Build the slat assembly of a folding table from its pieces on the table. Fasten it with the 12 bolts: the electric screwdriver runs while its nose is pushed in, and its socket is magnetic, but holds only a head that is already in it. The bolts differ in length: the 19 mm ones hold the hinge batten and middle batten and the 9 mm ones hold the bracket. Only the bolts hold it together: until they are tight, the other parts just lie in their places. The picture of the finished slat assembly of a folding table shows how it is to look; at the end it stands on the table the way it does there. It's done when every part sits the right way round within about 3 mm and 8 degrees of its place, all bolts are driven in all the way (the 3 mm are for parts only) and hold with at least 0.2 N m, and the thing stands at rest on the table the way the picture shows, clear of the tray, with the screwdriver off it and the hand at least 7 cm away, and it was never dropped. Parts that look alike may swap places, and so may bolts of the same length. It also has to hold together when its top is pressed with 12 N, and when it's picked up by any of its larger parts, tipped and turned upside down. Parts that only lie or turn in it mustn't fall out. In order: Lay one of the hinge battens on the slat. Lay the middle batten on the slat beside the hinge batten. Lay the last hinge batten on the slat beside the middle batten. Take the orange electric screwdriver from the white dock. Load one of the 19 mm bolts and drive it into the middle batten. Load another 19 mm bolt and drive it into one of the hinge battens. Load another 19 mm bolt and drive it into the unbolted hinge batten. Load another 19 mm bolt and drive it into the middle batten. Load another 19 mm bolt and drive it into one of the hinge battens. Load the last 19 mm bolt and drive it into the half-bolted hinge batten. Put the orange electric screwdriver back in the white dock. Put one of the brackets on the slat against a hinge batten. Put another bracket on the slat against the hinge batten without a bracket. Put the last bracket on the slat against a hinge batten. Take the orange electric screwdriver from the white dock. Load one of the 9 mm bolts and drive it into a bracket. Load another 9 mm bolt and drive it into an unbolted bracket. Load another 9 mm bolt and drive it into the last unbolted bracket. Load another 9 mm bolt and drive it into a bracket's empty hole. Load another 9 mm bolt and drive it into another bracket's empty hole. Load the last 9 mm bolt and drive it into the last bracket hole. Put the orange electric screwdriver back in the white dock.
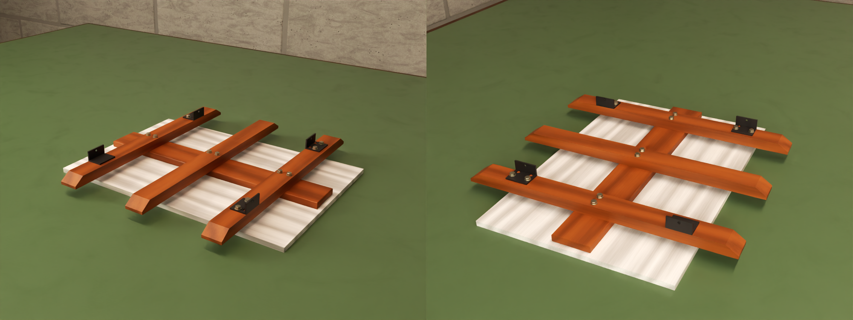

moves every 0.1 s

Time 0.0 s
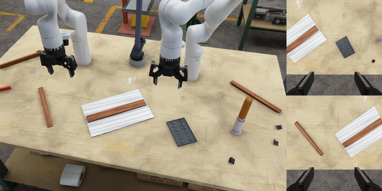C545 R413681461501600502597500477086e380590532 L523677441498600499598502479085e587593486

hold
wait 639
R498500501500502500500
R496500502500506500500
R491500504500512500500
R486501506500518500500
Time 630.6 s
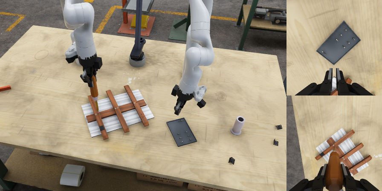C545 R443693461499600500528500596031e419586533 L541726448486599504457498410008e553587496

L507511509503474494500
L507512509502473494500
L505513508501474494500
L505513507501474494500
L504514506501474494500
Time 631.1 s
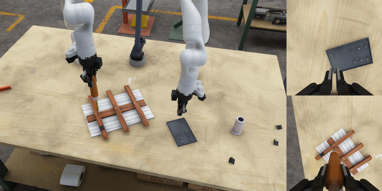C545 R443693461499600500528500596031e419586533 L544732452494600502506503400008e543589497

L503515504500477495500
L503517503500482496500
L503517501500489497500
L501516502500494499500
L500512501
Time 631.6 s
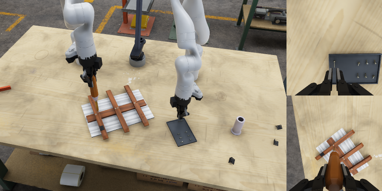C545 R443693461499600500528500596031e419586533 L545740454499600502530502404008e535594492

L500508500
hold
L500501500
L500500500500500500500
hold
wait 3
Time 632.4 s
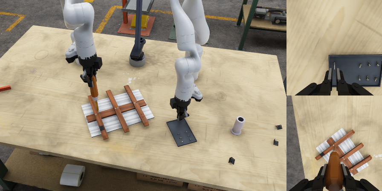C545 R443693461499600500528500596031e419586533 L545742454499600502530502405008e535595490

hold
hold
hold
hold
hold
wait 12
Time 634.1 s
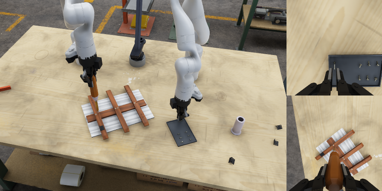C545 R443693461499600500528500596031e419586533 L545742454499600502530502405008e535595490

hold
hold
hold
hold
hold
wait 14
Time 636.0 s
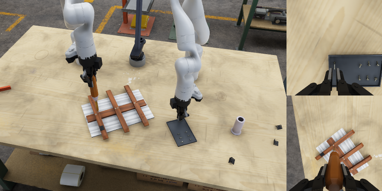C545 R443693461499600500528500596031e419586533 L545742454499600502530502405008e535595490

hold
hold
hold
hold
hold
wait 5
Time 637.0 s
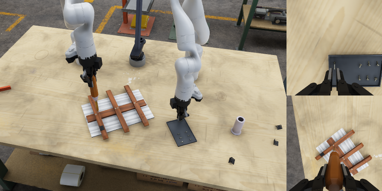C545 R443693461499600500528500596031e419586533 L545742454499600502530502405008e535595490

hold
hold
hold
hold
hold
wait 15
